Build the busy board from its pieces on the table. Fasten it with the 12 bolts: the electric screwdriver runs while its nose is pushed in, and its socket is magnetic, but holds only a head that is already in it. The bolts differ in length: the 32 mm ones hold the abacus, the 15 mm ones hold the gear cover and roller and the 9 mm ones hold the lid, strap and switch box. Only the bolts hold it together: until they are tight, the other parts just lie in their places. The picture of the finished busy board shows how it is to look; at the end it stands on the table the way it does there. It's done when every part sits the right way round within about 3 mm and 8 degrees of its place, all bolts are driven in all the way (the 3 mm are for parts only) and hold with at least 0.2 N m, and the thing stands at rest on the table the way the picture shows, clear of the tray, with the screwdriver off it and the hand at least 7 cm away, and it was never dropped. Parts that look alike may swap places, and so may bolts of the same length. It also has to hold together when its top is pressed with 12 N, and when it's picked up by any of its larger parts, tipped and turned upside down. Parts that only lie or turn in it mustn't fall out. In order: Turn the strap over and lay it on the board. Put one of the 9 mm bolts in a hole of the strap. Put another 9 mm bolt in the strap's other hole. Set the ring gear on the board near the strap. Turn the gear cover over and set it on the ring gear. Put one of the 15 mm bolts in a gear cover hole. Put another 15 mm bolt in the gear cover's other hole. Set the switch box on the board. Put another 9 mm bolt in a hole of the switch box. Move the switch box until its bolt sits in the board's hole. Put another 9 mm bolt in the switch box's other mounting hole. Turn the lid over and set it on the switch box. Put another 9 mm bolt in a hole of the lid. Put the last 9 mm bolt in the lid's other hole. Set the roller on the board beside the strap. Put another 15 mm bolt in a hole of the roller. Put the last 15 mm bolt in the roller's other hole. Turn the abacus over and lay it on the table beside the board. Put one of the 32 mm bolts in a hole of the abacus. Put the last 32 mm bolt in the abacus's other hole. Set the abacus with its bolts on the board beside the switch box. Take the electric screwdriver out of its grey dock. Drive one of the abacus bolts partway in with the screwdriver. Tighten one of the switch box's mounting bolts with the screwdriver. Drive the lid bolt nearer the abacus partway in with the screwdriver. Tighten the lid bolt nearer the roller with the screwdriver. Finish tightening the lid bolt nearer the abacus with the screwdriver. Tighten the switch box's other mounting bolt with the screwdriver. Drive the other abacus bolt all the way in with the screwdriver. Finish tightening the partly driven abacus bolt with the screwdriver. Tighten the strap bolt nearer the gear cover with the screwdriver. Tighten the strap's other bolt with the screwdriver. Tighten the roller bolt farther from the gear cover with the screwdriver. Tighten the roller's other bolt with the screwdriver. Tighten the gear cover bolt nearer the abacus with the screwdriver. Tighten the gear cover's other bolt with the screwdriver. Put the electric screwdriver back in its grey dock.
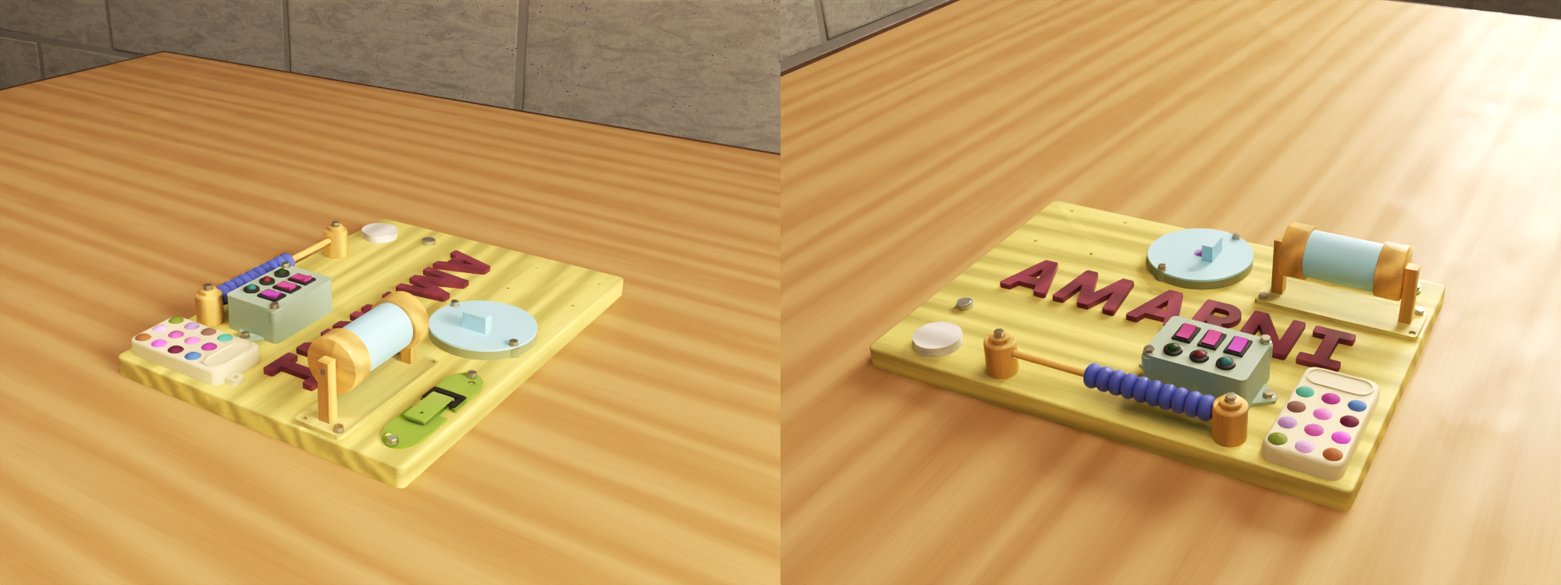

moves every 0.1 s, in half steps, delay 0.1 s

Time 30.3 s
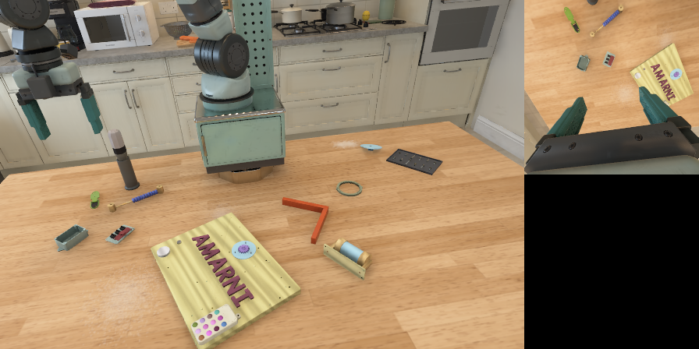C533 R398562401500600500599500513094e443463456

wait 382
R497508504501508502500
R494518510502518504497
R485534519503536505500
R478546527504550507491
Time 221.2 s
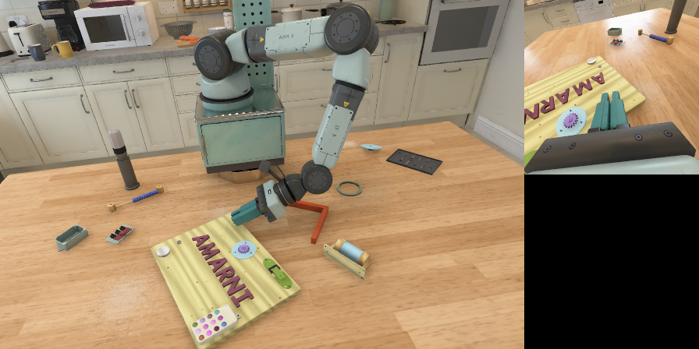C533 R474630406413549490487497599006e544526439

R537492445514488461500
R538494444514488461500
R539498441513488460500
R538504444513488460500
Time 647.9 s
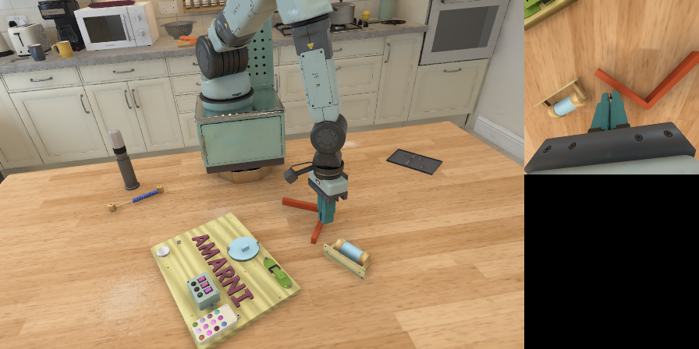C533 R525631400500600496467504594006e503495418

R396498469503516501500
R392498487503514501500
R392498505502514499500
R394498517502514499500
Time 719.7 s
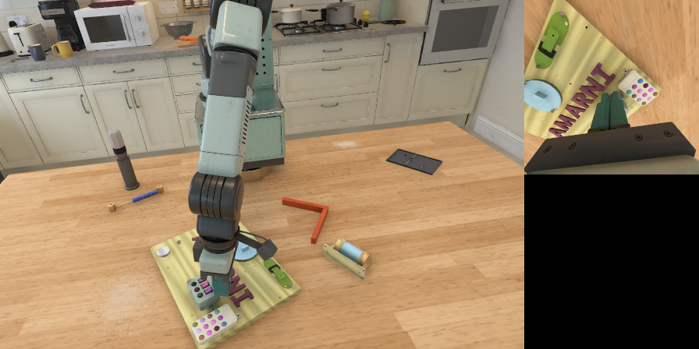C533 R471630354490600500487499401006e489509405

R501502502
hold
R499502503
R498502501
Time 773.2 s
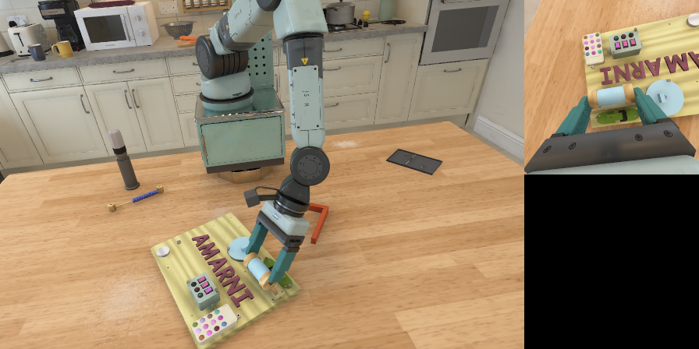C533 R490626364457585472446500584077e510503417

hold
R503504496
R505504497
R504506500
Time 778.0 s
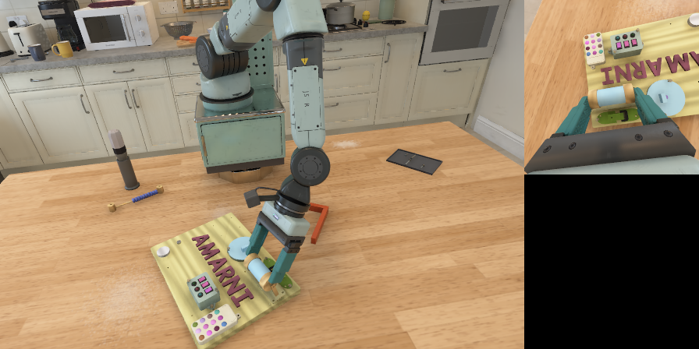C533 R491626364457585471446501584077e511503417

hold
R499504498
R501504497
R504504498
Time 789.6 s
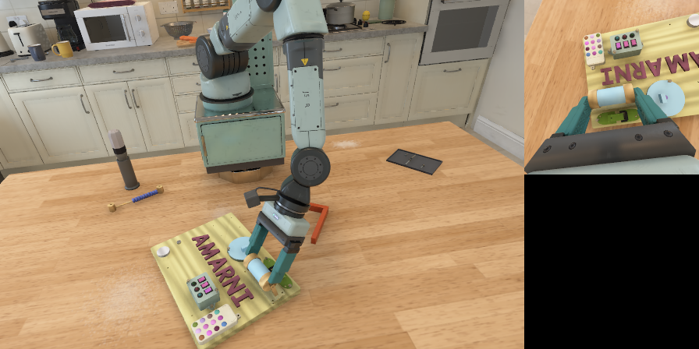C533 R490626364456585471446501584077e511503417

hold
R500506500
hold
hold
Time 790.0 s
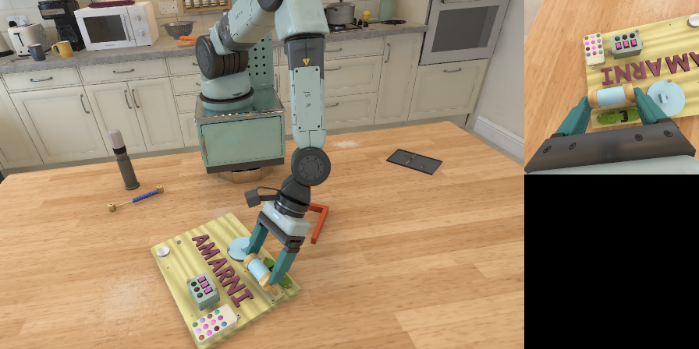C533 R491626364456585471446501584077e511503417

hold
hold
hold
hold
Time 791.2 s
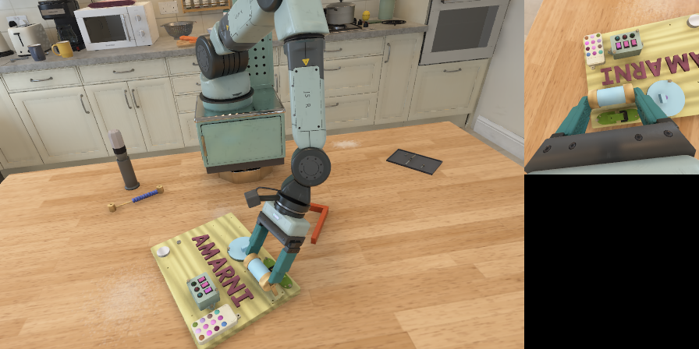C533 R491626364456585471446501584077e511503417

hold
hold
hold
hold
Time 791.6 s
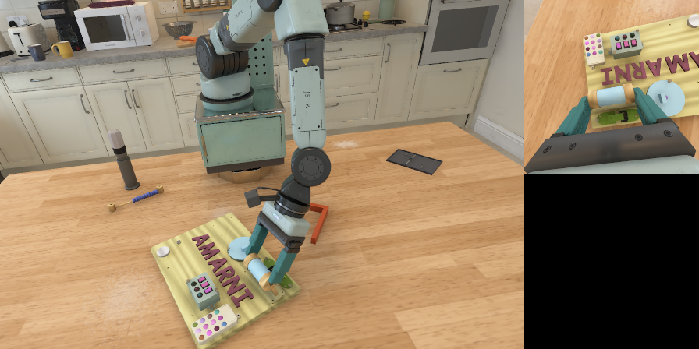C533 R491626364456585471446501584077e511503417

hold
hold
hold
hold
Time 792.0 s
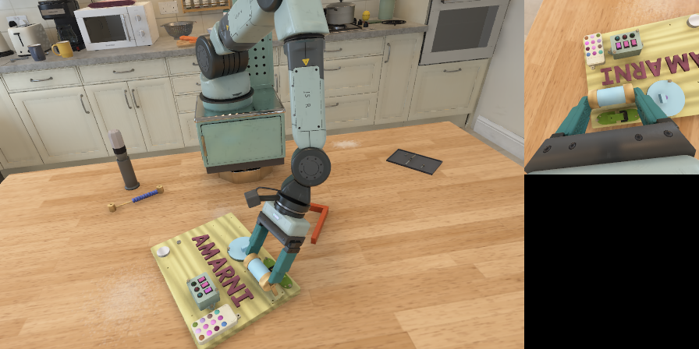C533 R491626364456585471446501584077e511503417

hold
hold
hold
hold
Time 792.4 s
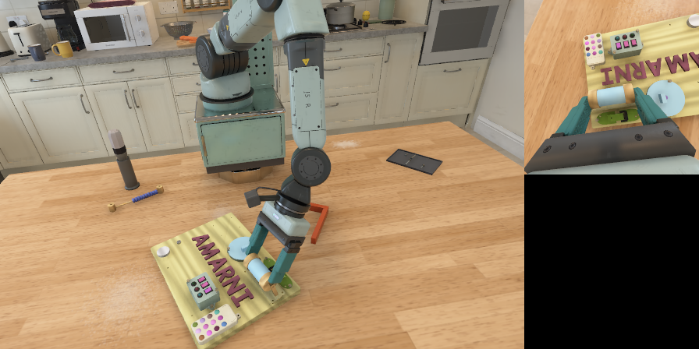C533 R491626364456585471446501584077e511503417

hold
hold
hold
hold
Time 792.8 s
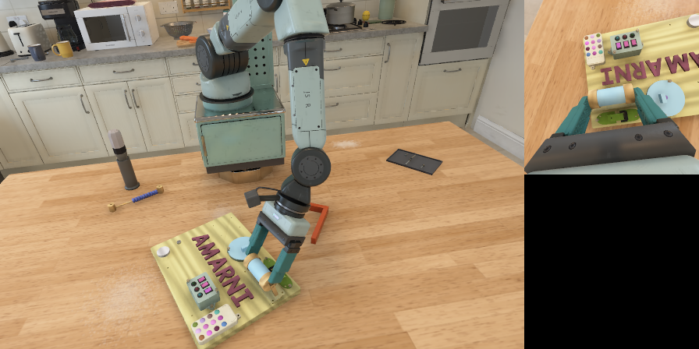C533 R491626364456585471446501584077e511503417

hold
hold
hold
hold
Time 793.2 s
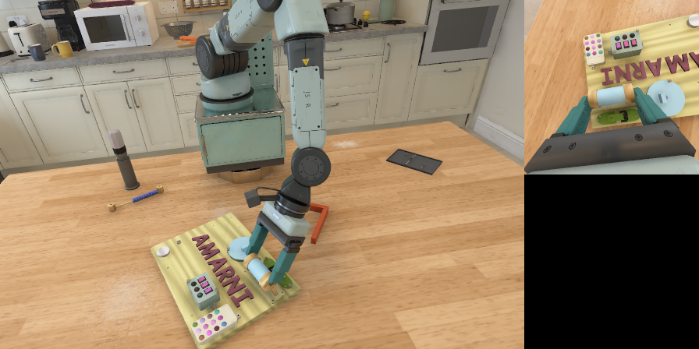C533 R491626364456585471446501584077e511503417

hold
hold
R500504500
R502500499
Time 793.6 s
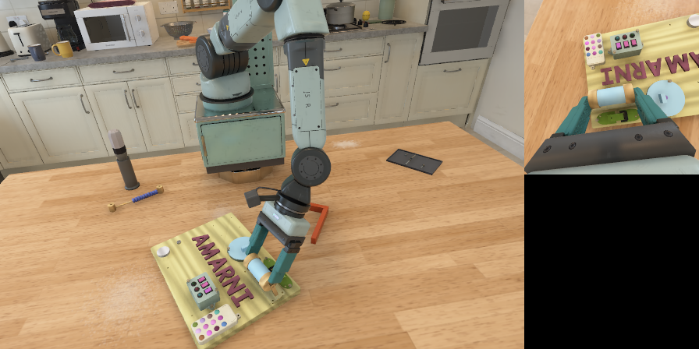C533 R491626364456585471446501584077e511503417

R503500501
R501502502
R499504503
R498506501502502499500
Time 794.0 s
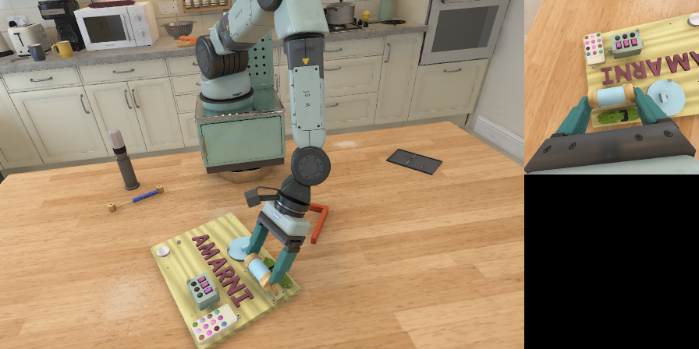C533 R491626364456585471446501584077e511503417

R497506499
R496506497
hold
R498506496
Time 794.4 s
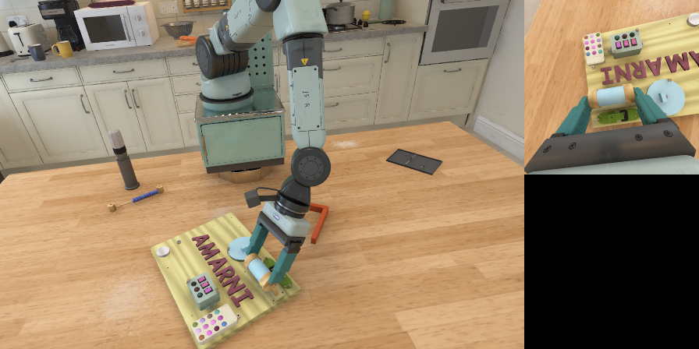C533 R491626364456585472446501584077e510503417

R501506497
hold
R503504501
hold
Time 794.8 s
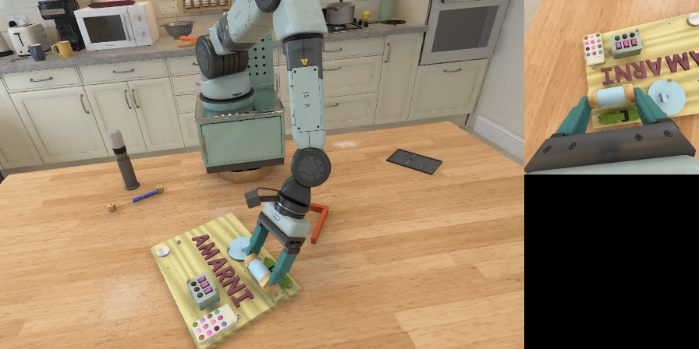C533 R491626363456585472447500585077e510503417

R502504504
hold
hold
R500504500
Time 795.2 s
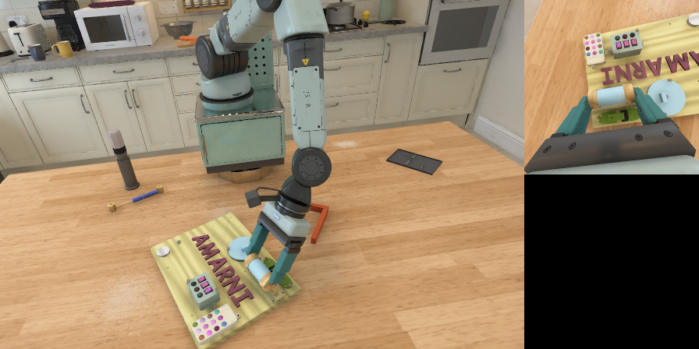C533 R491626364456585471446501584077e510503417

hold
hold
hold
hold
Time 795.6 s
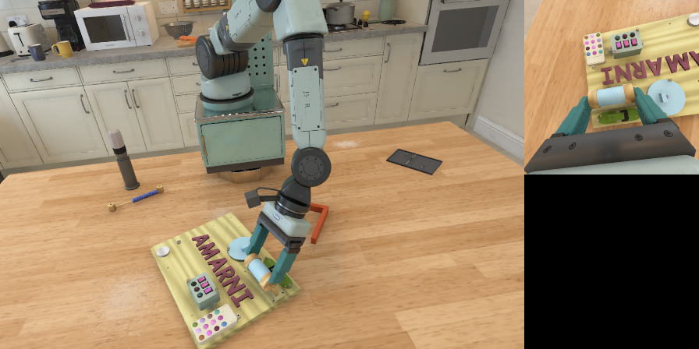C533 R491626364456585472446500584077e510503417

hold
hold
hold
hold
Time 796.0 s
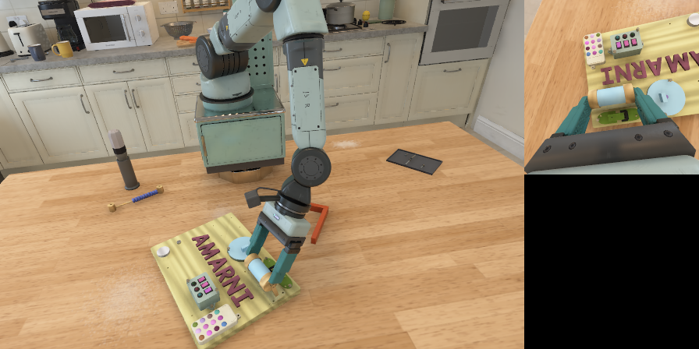C533 R491626364456585472446500584077e510503417

hold
hold
hold
hold
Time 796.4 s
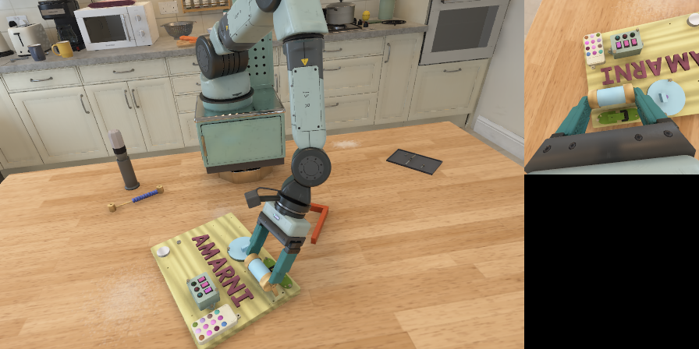C533 R491626364456585472446500584077e510503417

hold
hold
hold
hold
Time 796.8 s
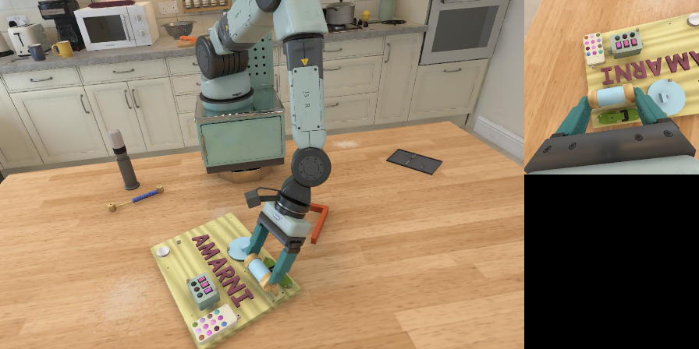C533 R491626363456585472446500584077e510503417

hold
hold
hold
hold
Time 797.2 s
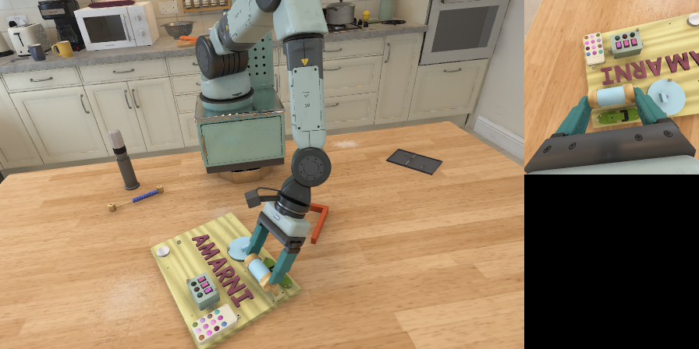C533 R491626363456585472446500584077e510503417

hold
hold
hold
hold
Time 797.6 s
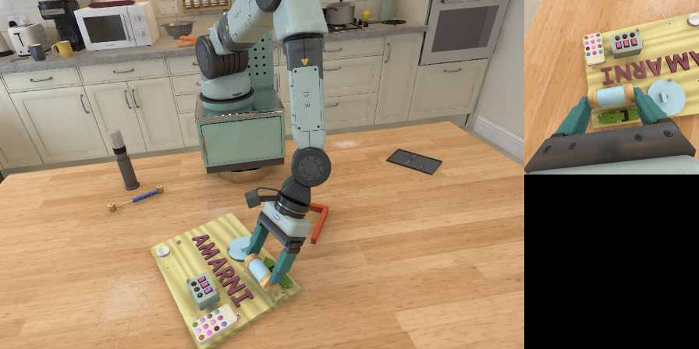C533 R491626363456585472446500584077e510503417

hold
hold
hold
hold
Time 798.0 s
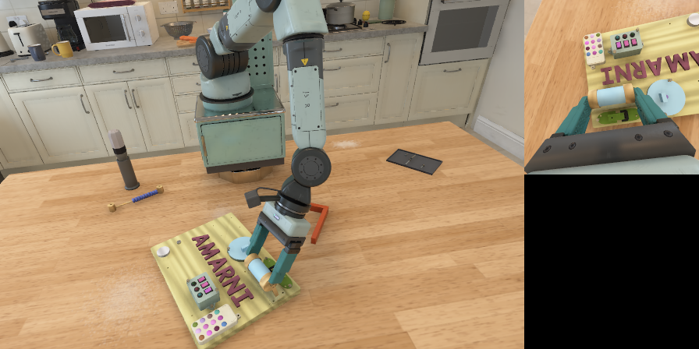C533 R491626363456585472446500584077e510503417

hold
hold
hold
hold
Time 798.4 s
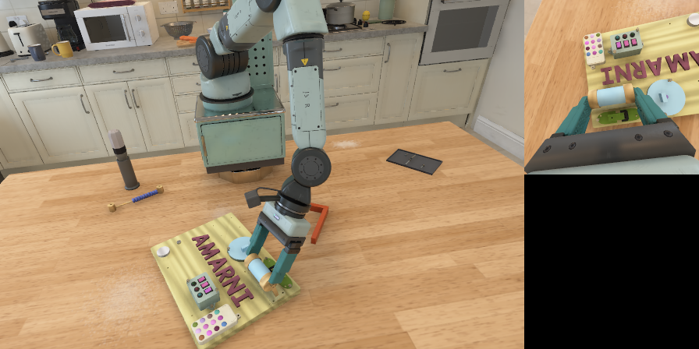C533 R491626363456585472446500584077e510503417

hold
hold
hold
hold
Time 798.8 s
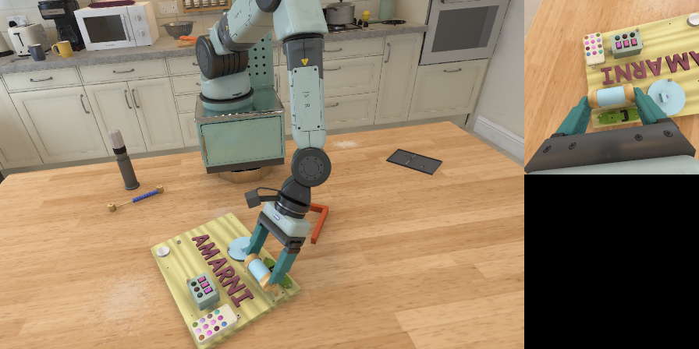C533 R491626363456585472446500584077e510503417

hold
R500500500
R500498500499498498500
R498500501
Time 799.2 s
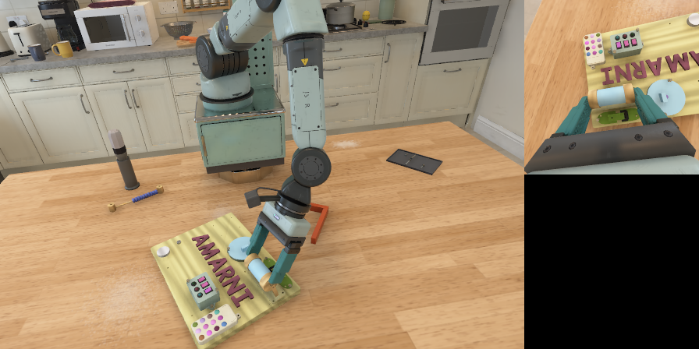C533 R491626364456585472446501584077e510503417

R496502502500500500500
R497504499
hold
R501504497
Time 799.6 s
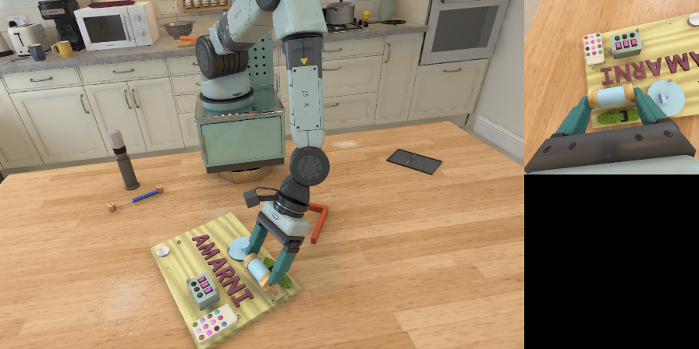C533 R490626364456585472446501584077e510503417

hold
R502504499
R503504501
R502504504
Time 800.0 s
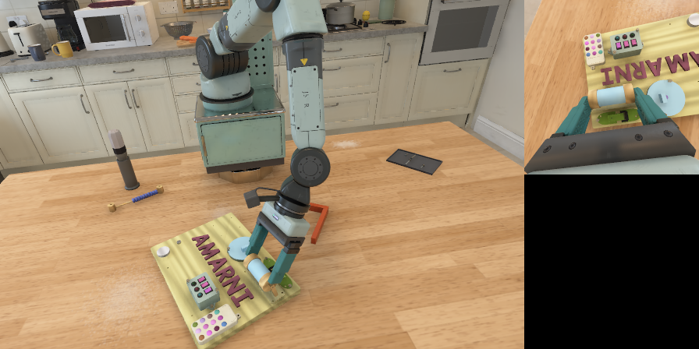C533 R491626363456585472446501584077e510503417

hold
hold
R498504501
hold
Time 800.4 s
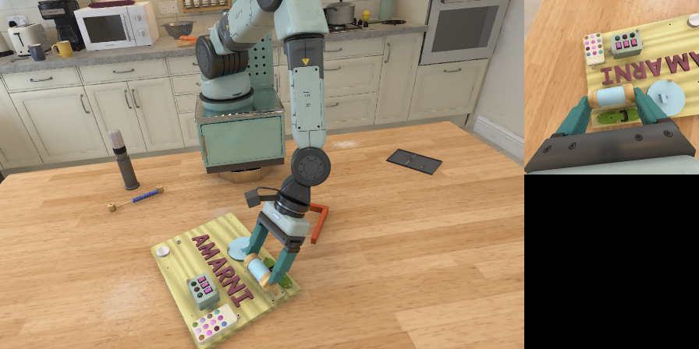C533 R491626364456585471446501584077e511503417

R499504498
hold
hold
hold
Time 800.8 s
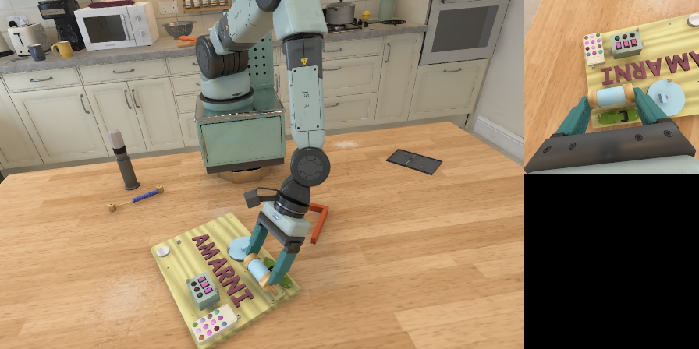C533 R491626364456585472446501584077e510503417

hold
hold
hold
hold
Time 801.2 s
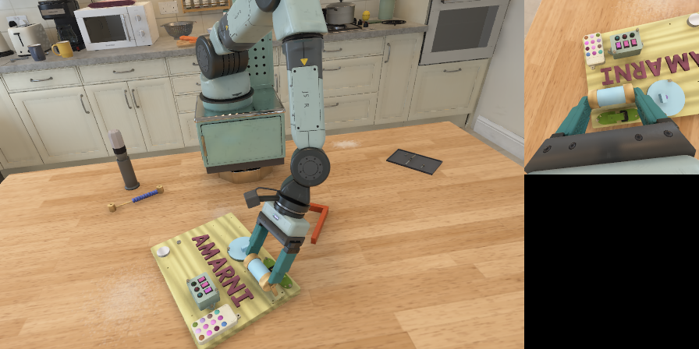C533 R491626364456585472446501584077e510503417

hold
hold
hold
hold
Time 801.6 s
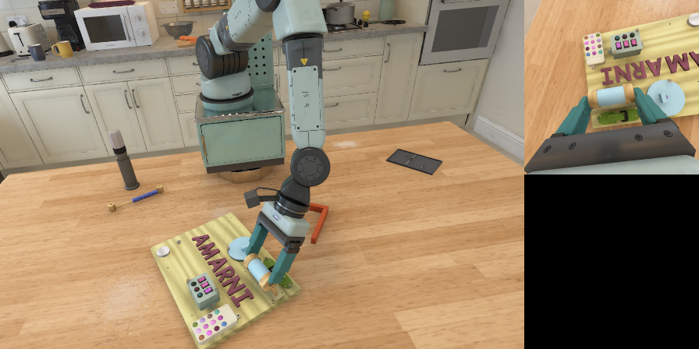C533 R491626364456585472446501584077e510503417

hold
hold
hold
hold
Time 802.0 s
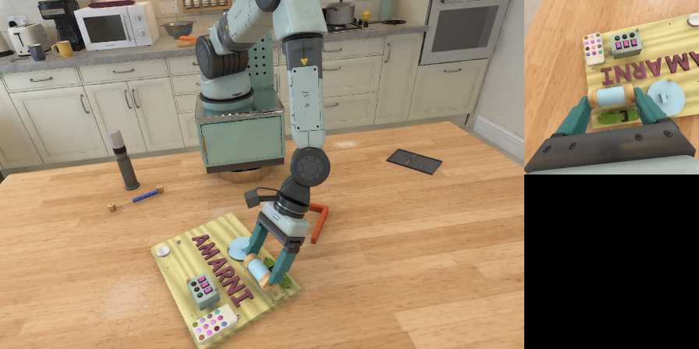C533 R491626364456585472446501584077e510503417

hold
hold
hold
hold
